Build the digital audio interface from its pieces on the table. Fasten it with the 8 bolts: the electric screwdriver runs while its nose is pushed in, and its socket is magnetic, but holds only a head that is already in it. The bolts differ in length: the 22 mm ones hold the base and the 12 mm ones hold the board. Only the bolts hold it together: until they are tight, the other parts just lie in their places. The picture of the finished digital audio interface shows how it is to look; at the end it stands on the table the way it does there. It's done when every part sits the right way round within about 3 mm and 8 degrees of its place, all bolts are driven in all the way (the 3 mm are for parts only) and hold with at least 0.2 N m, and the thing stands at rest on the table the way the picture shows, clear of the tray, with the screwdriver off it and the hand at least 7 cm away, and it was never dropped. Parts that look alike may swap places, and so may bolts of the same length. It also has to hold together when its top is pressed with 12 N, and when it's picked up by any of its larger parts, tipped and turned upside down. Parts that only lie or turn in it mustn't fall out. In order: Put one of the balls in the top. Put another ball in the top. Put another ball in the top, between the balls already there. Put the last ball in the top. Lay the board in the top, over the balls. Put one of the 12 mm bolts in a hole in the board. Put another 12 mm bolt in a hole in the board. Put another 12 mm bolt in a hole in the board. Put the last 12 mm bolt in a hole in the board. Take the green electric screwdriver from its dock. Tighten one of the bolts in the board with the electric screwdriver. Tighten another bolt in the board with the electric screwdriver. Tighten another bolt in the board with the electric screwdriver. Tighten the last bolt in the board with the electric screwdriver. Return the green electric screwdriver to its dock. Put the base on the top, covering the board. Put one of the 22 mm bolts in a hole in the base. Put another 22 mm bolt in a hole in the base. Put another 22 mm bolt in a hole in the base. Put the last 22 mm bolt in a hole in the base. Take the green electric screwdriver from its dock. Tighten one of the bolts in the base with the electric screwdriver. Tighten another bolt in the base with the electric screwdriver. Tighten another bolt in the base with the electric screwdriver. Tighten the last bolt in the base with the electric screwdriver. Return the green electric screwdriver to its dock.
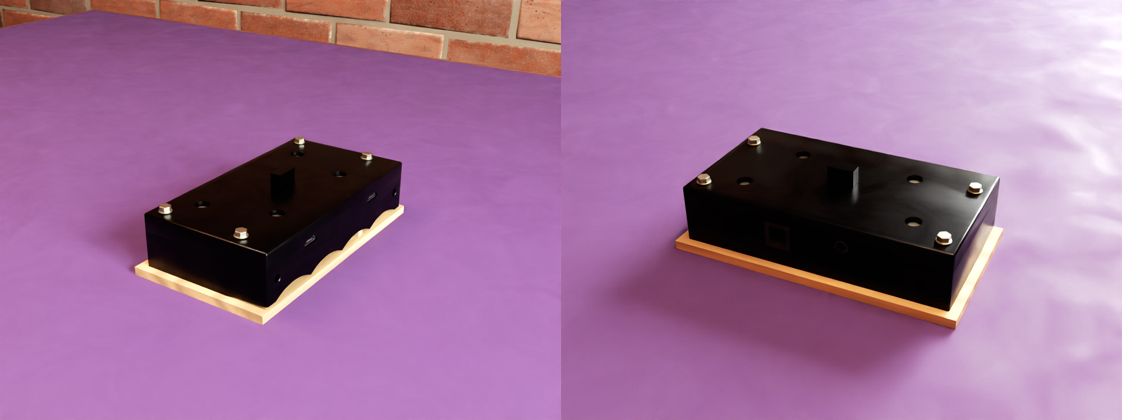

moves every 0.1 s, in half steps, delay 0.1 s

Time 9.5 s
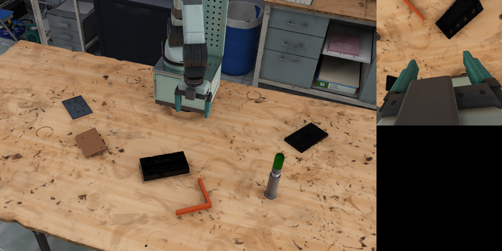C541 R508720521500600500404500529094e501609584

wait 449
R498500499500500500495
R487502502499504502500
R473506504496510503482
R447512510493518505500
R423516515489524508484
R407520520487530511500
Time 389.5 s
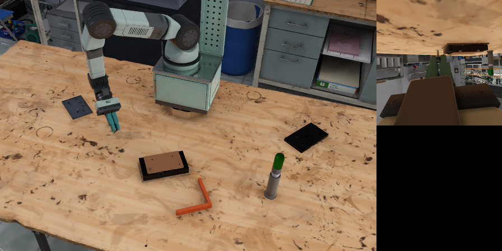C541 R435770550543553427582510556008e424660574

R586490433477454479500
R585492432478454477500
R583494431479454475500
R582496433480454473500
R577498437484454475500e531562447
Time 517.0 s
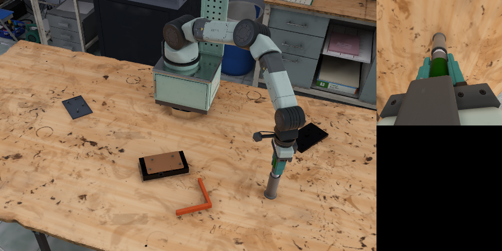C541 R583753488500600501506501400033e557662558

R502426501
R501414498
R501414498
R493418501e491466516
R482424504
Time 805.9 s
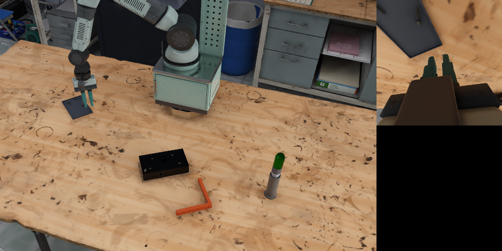C541 R393776600506598484595499530016e419644621

R454512575526526507500
R467508553519518503500
R480506532512512502500
R492504514
hold
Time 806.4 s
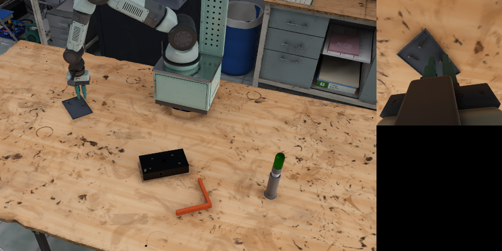C541 R382779617500600502599500511016e418647612

hold
hold
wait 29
R502502496
R502506488
R504512472500500500503
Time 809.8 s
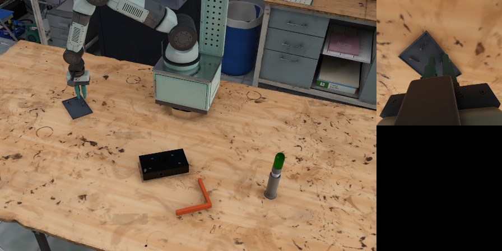C541 R382779617500600503600500510016e417647611

R504518459
R506524460500500500497
R504530475
R502530488
R502522496
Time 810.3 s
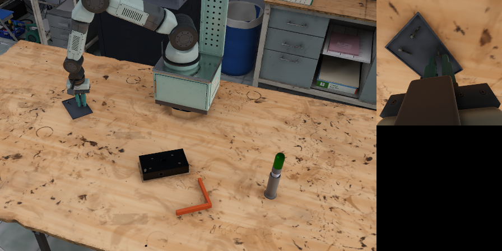C541 R383785609500600503600500510014e416651605

R500510500
R498506499
hold
hold
R500500500500500500486
hold
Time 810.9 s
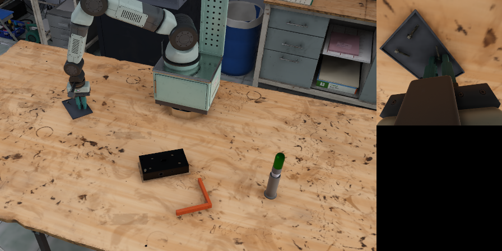C541 R383788609500600503600500510013e415654605

hold
hold
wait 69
R500498500
R502488501
R504476497
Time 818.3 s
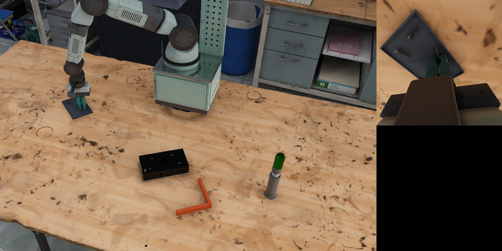C541 R383787609500600503600500510008e415654605

R514468471489492499500
R525468441480486496500
R535470419472480494500e508472557
R544472406467476493500
R549474401464476492500
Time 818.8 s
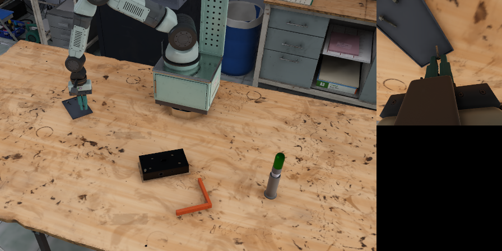C541 R389780596503599488598500521008e418647611

R554476402463476489500
R557476404464474487500
R558476406464474487500
R564478407463474484500
R568482409465474481500
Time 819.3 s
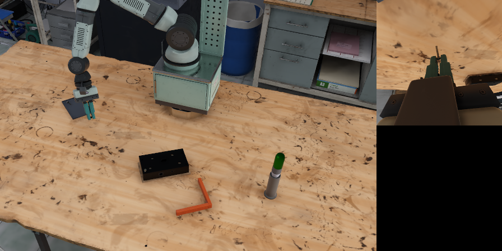C541 R404773570519590460590500543008e417648624

R571484411466474479500
R574484415466474479500
R575482420469474478500e474570515
R575484425469474477500
R580486428470474475500
